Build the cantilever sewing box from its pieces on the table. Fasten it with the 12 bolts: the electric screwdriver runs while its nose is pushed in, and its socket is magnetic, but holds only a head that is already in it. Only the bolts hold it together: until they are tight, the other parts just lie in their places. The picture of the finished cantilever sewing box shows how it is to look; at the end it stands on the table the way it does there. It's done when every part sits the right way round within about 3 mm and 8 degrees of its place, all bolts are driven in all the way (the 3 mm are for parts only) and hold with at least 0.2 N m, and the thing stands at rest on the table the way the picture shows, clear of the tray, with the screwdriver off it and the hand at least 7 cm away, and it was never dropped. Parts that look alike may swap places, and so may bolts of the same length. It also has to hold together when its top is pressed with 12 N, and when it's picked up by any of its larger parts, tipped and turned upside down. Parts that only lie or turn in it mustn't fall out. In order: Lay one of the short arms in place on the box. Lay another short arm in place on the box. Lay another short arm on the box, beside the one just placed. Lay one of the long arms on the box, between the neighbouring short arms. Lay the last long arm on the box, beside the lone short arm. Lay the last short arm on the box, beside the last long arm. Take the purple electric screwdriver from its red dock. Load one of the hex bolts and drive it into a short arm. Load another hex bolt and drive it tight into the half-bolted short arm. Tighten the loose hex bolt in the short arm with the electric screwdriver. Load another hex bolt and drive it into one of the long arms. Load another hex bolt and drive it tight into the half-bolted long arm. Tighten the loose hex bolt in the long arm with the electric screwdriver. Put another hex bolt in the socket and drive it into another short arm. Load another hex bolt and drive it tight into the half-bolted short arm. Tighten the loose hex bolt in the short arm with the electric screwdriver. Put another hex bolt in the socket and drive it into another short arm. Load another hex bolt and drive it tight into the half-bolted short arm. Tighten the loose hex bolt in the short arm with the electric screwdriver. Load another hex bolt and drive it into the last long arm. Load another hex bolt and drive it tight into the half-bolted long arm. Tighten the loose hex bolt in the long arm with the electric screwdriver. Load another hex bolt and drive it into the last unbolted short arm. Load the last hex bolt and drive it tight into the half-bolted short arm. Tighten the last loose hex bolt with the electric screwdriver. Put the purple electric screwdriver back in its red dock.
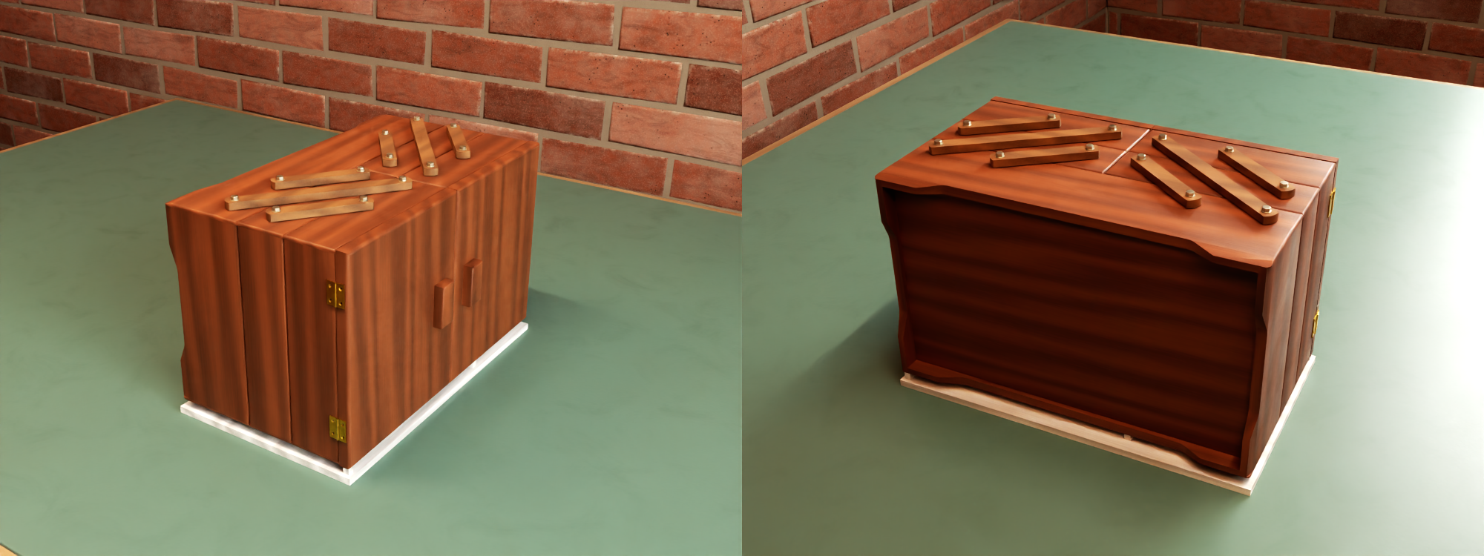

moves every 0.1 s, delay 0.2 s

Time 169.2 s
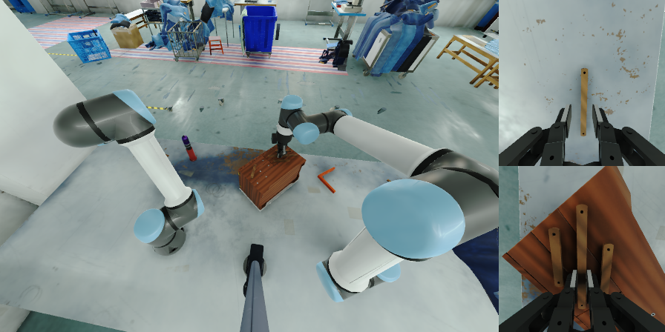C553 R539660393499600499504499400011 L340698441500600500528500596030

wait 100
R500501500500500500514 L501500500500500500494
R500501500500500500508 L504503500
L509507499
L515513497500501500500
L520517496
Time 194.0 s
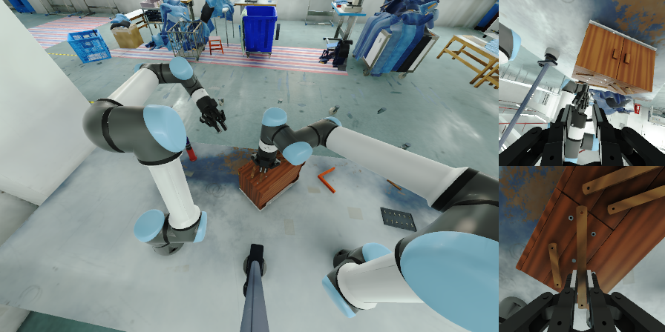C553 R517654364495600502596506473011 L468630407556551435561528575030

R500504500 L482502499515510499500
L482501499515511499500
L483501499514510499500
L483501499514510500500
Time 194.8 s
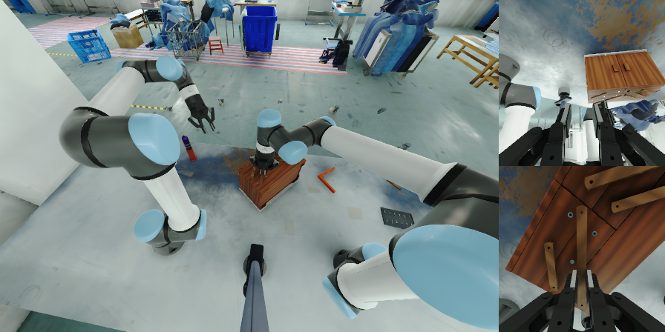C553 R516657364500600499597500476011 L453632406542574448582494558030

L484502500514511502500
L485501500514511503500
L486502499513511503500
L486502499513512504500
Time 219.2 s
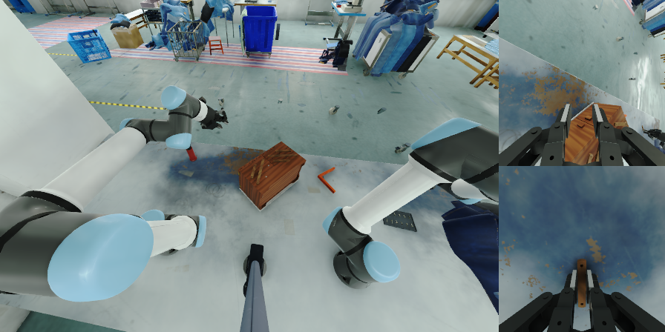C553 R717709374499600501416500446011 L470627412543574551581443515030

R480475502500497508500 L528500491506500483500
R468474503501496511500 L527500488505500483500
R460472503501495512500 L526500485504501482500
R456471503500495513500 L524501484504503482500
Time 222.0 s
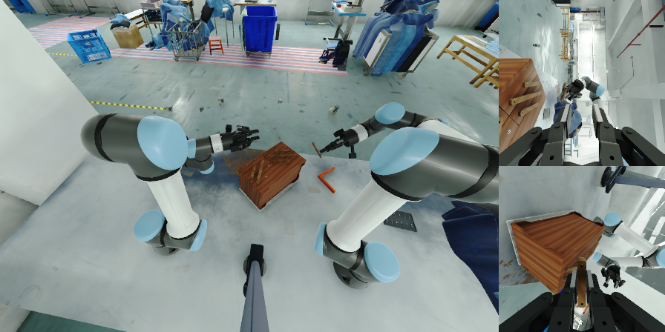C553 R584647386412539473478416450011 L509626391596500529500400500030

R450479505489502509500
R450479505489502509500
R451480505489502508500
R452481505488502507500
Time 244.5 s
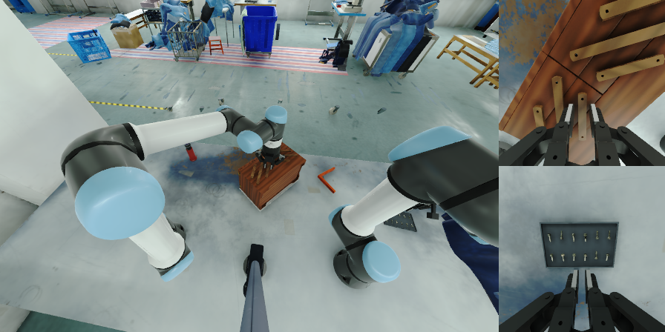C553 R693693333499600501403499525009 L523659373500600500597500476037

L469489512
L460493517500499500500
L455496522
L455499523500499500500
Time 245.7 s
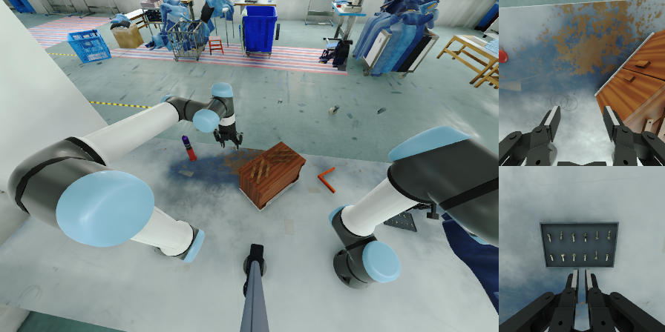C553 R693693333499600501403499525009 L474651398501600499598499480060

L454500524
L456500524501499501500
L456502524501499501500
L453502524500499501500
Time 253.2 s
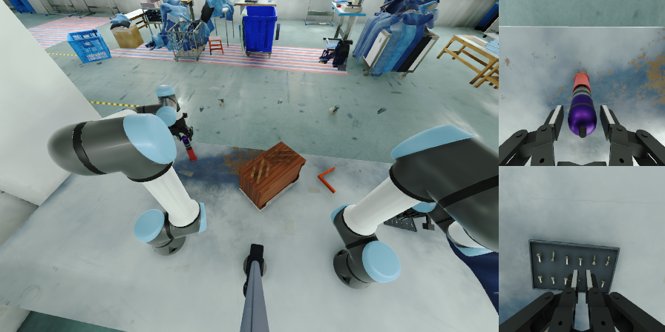C553 R688702325499600501401499515009 L407670429501600500599499485052

L500506500
L500502500
hold
L500499500500500500460
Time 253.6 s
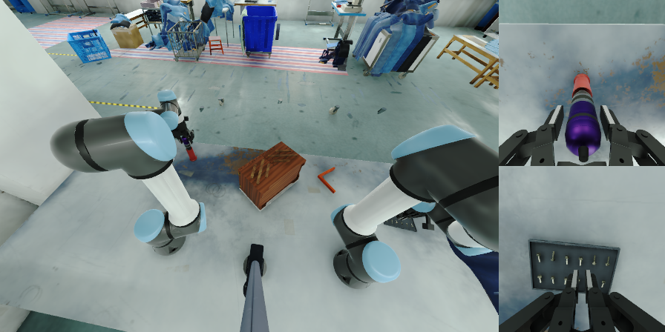C553 R688702325499600500401499515009 L406675429501600500599499485052

L500500500500500500460
L500500500500500500460
L500501500500500501490
L500501500500500501490
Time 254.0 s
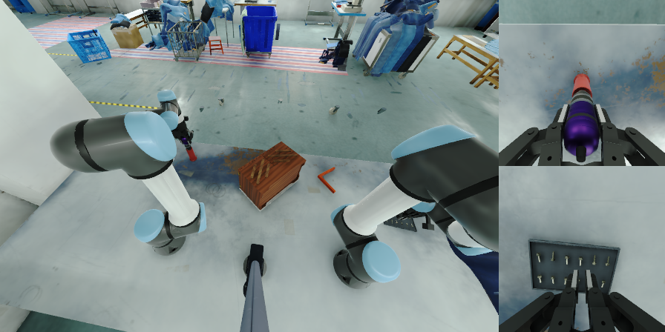C553 R688702325499600500401499515009 L406675429501600500599499485036

L499501500500500500490
hold
hold
hold
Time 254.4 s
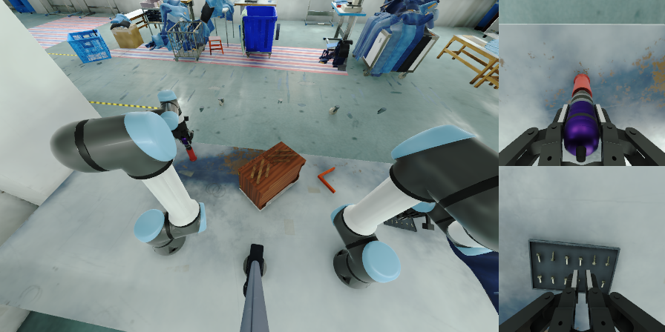C553 R688702325499600500401499515009 L407675429501600500599499485036

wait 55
R500502499 L500497500
R501507498500502500500 L500488500
R501512497500504500500 L500476500
R501514498500504500500 L500464500
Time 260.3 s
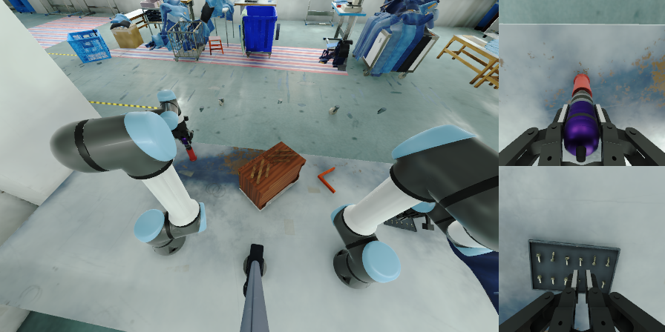C553 R688703325499600500401499515009 L407674429501600500599499485036

R500513500 L499457500
R500510501500501500500 L499451500
R500506500 L503453499500500499500
R500502500 L515460494501500497500
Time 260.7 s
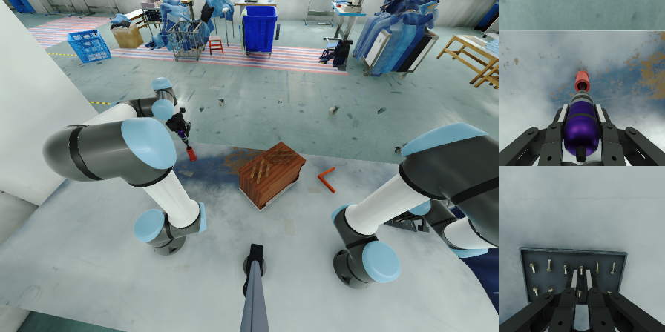C553 R689708325499600500402499520009 L406658429500600500599500485036

R500501500 L528468489502500494500
L540476485503499492500
L548480481503499490500
L549485480503499490500
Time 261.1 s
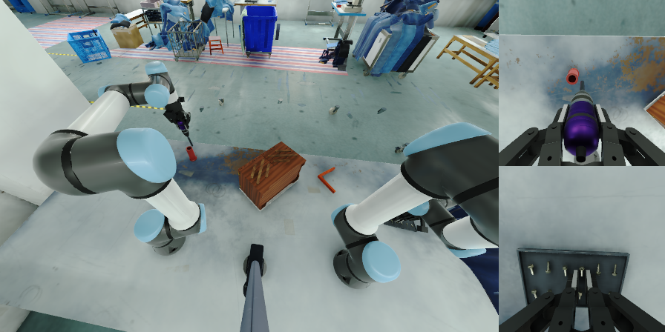C553 R689709325499600500402499520009 L414642426506600503599494486036

L548487480502499489500
L546489480501500489500
L546490480501500489500
L547491479500500489500
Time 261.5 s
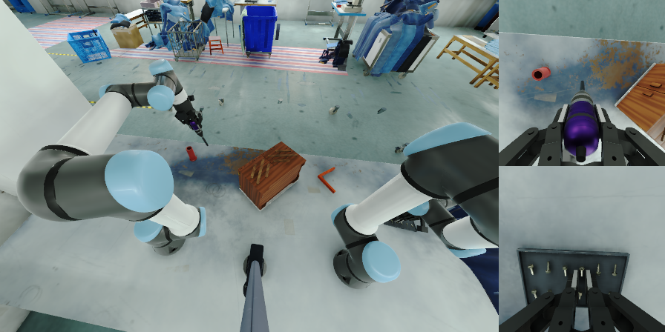C553 R689709325499600500402499520009 L435636417520598506597481487036

L547491478499500489500
L547489480499500488500
L547488481499500488500
L547488481498501489500
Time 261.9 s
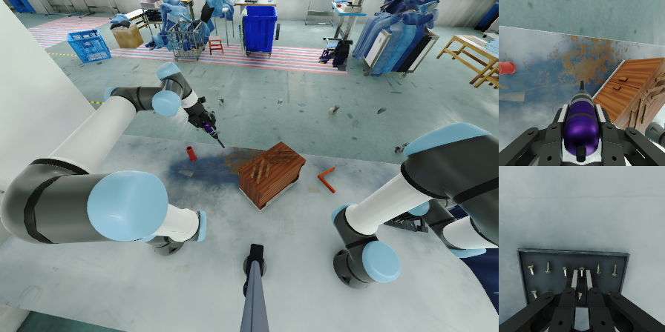C553 R689709325499600500402499520009 L455633408535594506593466487036

L547489480498501489500
L547491480497501489500
L547491480497501489500
L548490479496502489500
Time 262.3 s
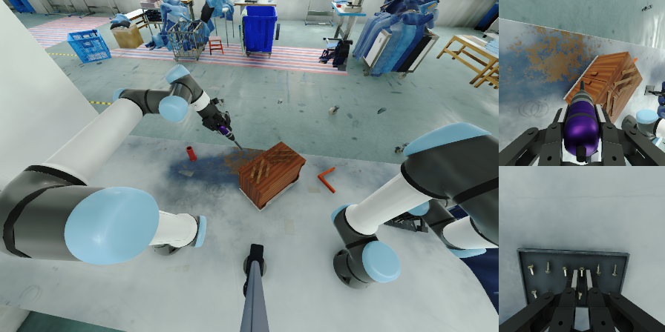C553 R689709325499600500402499520009 L476628399548587504587452487036

L548488478496502490500
L547487479495502490500
L546487479495502490500
L545489479494502490500
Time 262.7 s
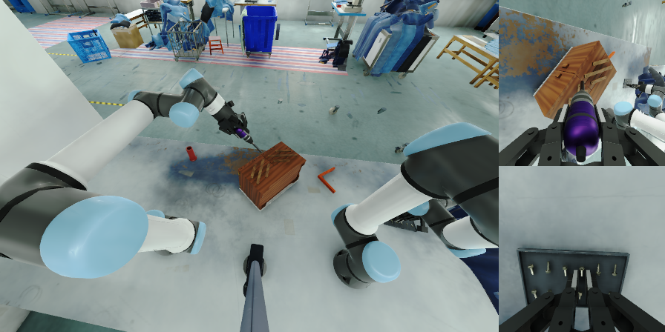C553 R689709325499600500402499520009 L496624390560580497579440489036

L544489479494502490500
L545490480494503490500
L543492481494503491500
L538494483493503491500
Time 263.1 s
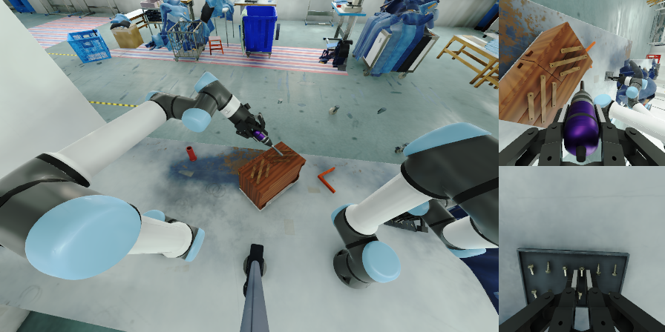C553 R689709325499600500402499520009 L513620382568572490572431492036

L530495487493503492500
L522497490493504492500
L516498492493503493500
L511500495495502495500
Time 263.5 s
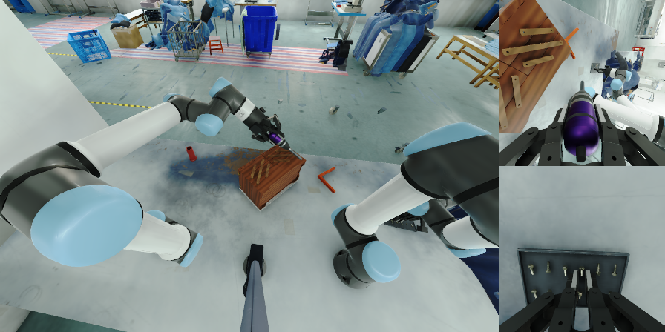C553 R689709325499600500402499520009 L531617374576562479562422496036

L507501498
hold
hold
L500499500
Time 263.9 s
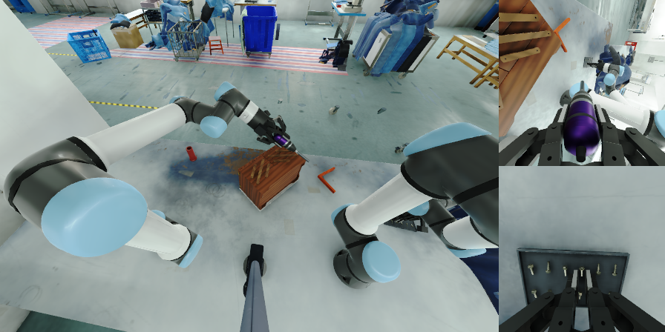C553 R689709325499600500402499520009 L535617372578556474558419499036

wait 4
R500501500500500500503 L500499500500500499500
R500501500500500500503
R500501500500500500503
R500501500500500500496
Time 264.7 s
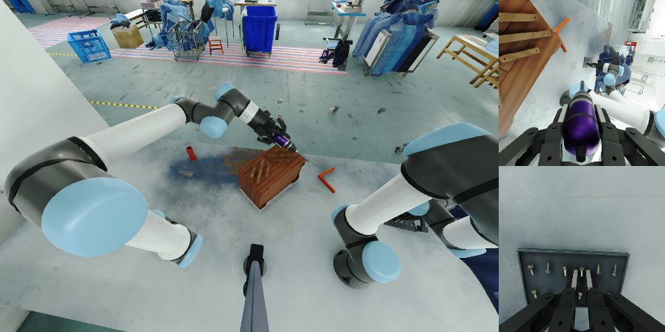C553 R689709325499600500402499520009 L535617372579556474558418499036

hold
R500498500500500500497
R500498500
R500502500
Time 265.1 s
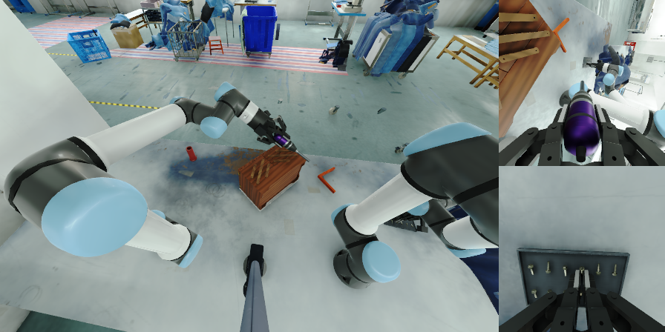C553 R689709325499600500402499520004 L535617372579556474558418499036

hold
hold
hold
hold
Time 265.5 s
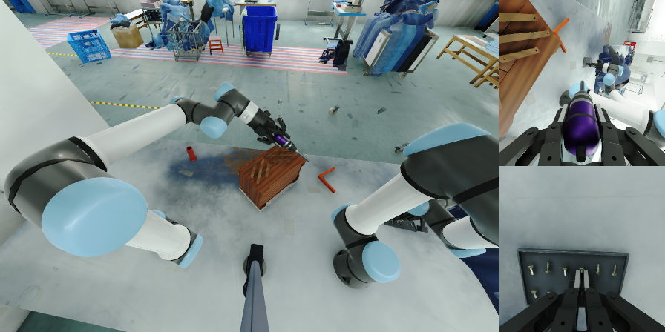C553 R689709325500600500402499520002 L535617372579556474558418499036

hold
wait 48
R500497500
R501491499
R501486500
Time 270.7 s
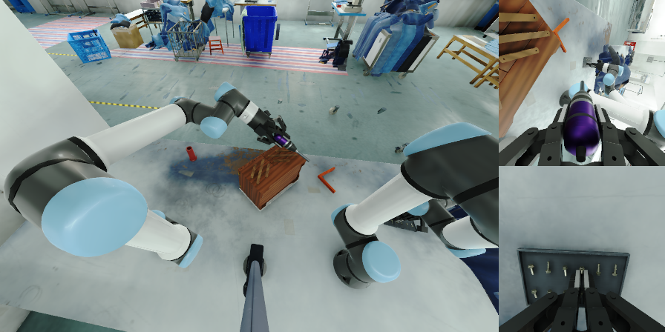C553 R689709325500600500402500520002 L535617372579556474558418499036

R501485500
R501489500
hold
hold
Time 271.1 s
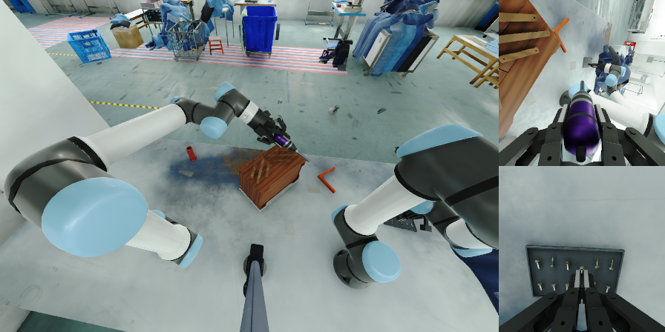C553 R689704324500600500402500520002 L535617372579556474558418499036

hold
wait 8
R498495501502502503500
R495490503504504506500
R489486504505506509500
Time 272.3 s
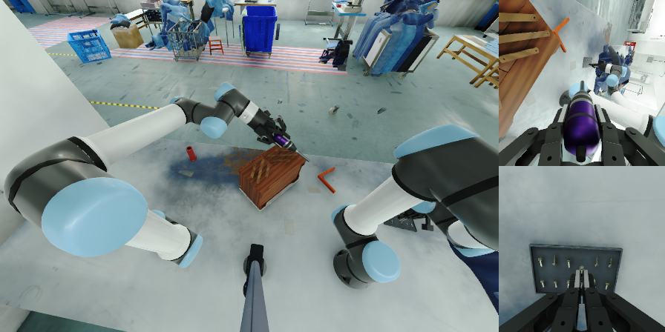C553 R689703324499600500402499520002 L535617372579556474558418499036

R482486505505508512500
R476486507505509514500
R473487509505509515500
R470487510504509515500
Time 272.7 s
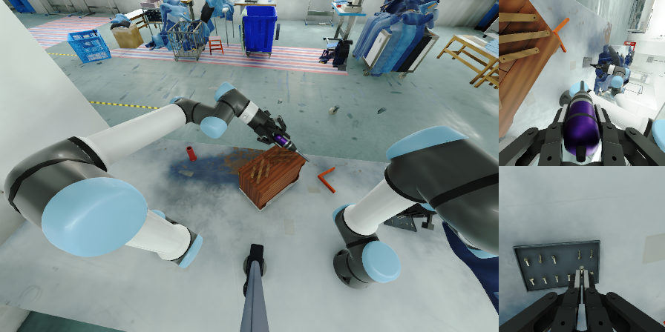C553 R683697327485599509406483530002 L535617372579556474558418499036

R467486510502509516500
R467485510501509516500
R467486511501509516500
R466486511500509516500
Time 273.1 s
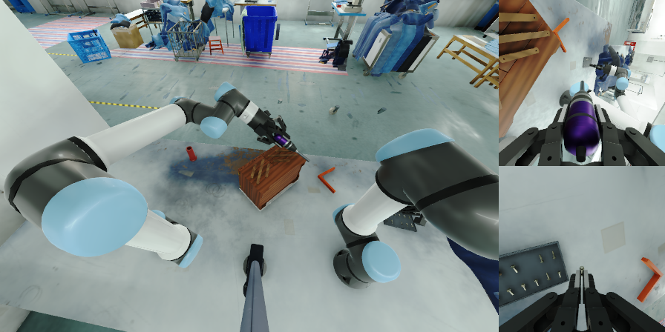C553 R670691331466593516417463541002 L535617372579556474558418499036

R467486510498509516500
R467487509497509516500
R468489509497509516500
R467489509497509516500
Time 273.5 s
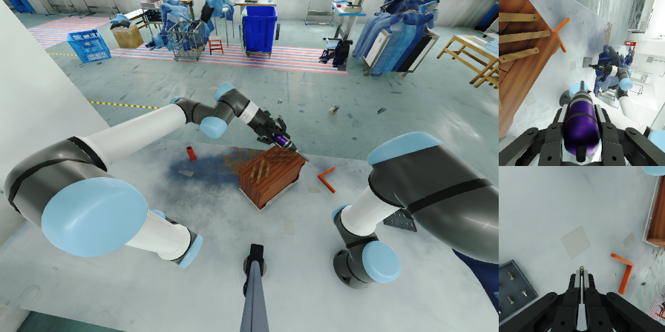C553 R655685335449584521433447552002 L535617372579556474558418499036

R466488508496508516500
R466487508495508515500
R466487510494508515500
R467487510493508515500
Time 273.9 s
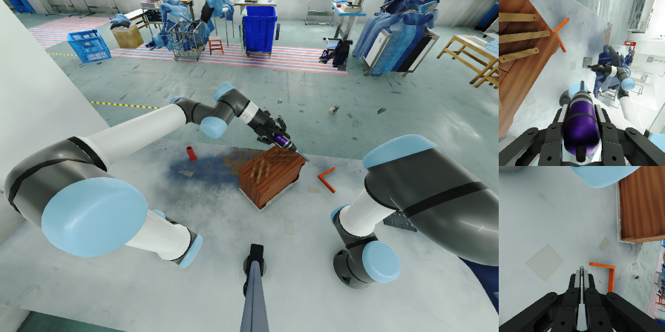C553 R641680339435572524454438563002 L535617372579556474558418499036

R469487510493507515500
R468486510493507515500
R468486509492507515500
R468487508491507514500
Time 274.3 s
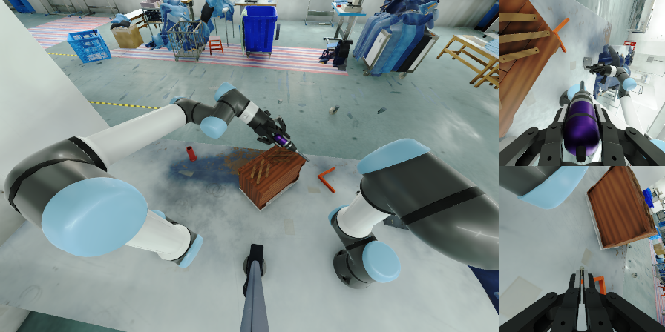C553 R627674343424560525475437574002 L535617372579556474558418499036

R468487508491507514500
R468487509491507514500
R468487511490507514500
R467487512490506513500
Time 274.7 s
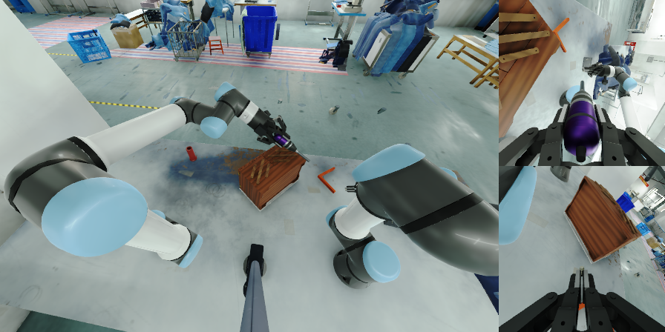C553 R615669347417549526493444582002 L535617372579556474558418499036

R465487512489506513500
R466489511489506512500
R466490511489506513500
R467490510488506513500
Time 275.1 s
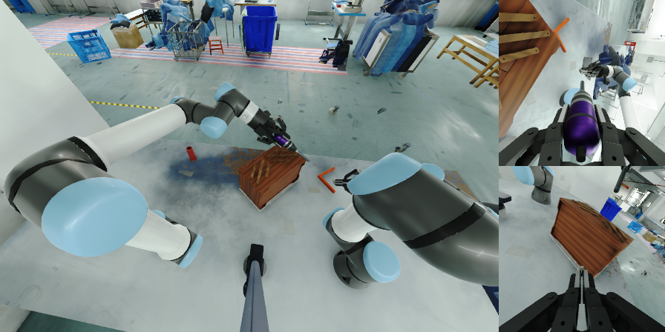C553 R599662352410535527512460591002 L535617372579556474558418499036

R468489509488506512500
R470490508488505511500
R471492508488505511500
R473494508489505510500
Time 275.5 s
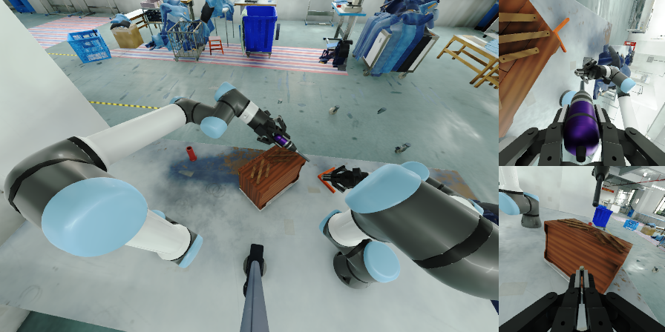C553 R584658357407524529525480595002 L535617372579556474558418499036

R474494507491504509500
R475496507494503506500
R478499508
R482500507
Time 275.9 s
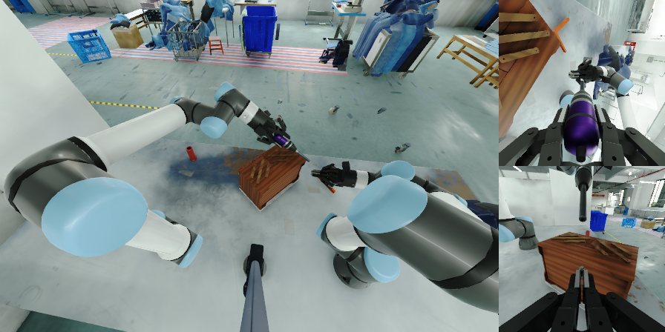C553 R573655360406516531531499595002 L535617372579556474558418499036

R488501504
R494501501
R498501500
hold
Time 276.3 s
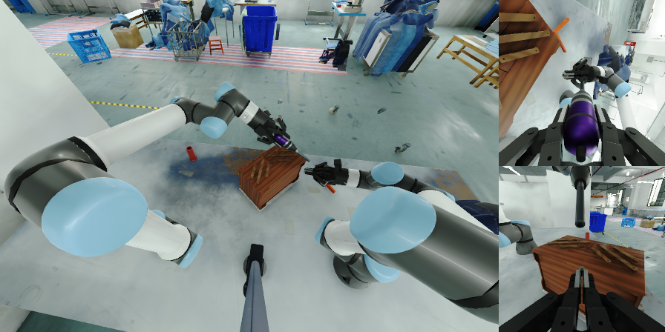C553 R566655362406516531532500595002 L535617372579556474558418499036

hold
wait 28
L503497500501500504500
L508492499503500510500
L512489498505500514500
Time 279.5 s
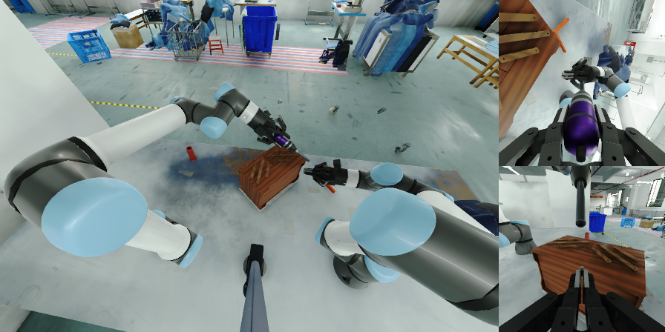C553 R566655363407516532532500595002 L535617372579556474558418499036

L513489498505500515500
L513492498505500514500
L513492498505500514500
L514493497505500514500
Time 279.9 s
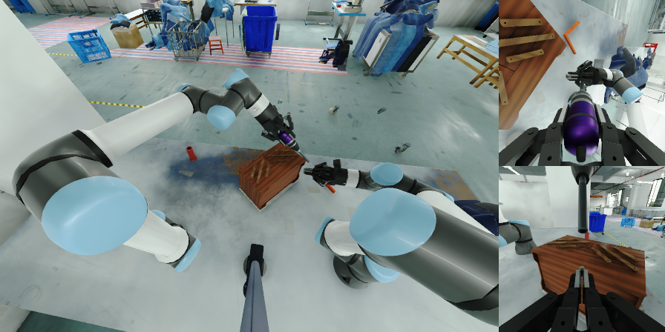C553 R566655363407516532532500595002 L539614372567571477572431495036

L515494496505500514500
L516496496505500514500
L517497497504500515500
L518498497504500515500
